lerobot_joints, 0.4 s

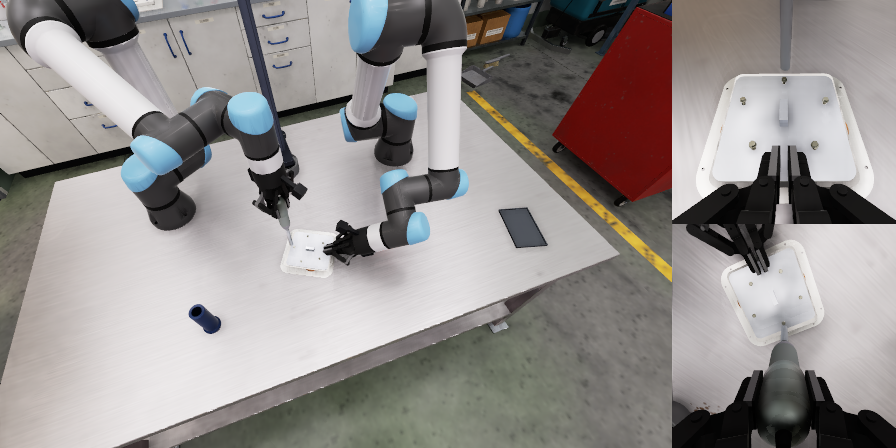R joints 34 -5 115 111 90 -6, 347 -65 216, 2 1 -100, 64 -77 1, 34. L joints 8 24 124 122 39 57, 412 44 37, -39 -73 -56, -88 48 -1, 6. Camera 871 -69 829, -56 16 -81, 33 94 -4
{"right_j1.pos": 33.9, "right_j2.pos": -5.0, "right_j3.pos": 114.7, "right_j4.pos": 110.7, "right_j5.pos": 89.8, "right_j6.pos": -5.9, "right_grip.pos": 40, "left_j1.pos": 8.4, "left_j2.pos": 24.2, "left_j3.pos": 124.0, "left_j4.pos": 121.7, "left_j5.pos": 39.3, "left_j6.pos": 56.9, "left_grip.pos": 7}

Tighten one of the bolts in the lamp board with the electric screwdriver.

{"right_j1.pos": 34.3, "right_j2.pos": -3.6, "right_j3.pos": 113.9, "right_j4.pos": 111.2, "right_j5.pos": 90.0, "right_j6.pos": -5.5, "right_grip.pos": 23, "left_j1.pos": 8.6, "left_j2.pos": 24.7, "left_j3.pos": 124.2, "left_j4.pos": 122.9, "left_j5.pos": 39.8, "left_j6.pos": 57.5, "left_grip.pos": 9}
